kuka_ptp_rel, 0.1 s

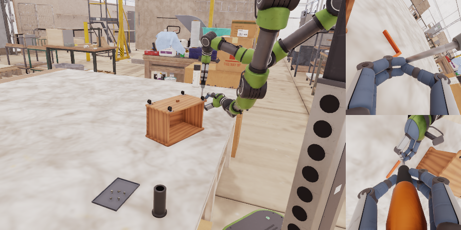R joints -23 40 68 -23 -92 -121, 665 13 243, -14 18 -97, -76 61 22, 19, tips 0 -18 145, 12 19 146, -12 16 146. L joints -35 14 47 -140 -51 -80, 644 32 100, 88 39 -29, 47 -57 67, 0, tips 0 4 129, 12 -5 131, -12 -5 131. Torso joints 689. Base. Camera -490 1005 565, 78 -52 -35, -54 -84 4

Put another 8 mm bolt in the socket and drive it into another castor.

R: PTP_REL {A1 0.03, A2 -0.04, A3 0.11, A4 0.01, A5 -0.05, A6 -0.05}
R: GRIP(4.0)
L: PTP_REL {A1 -0.06, A2 0.21, A3 -0.96, A4 -0.32, A5 -0.62, A6 0.56}
L: GRIP(0.3)
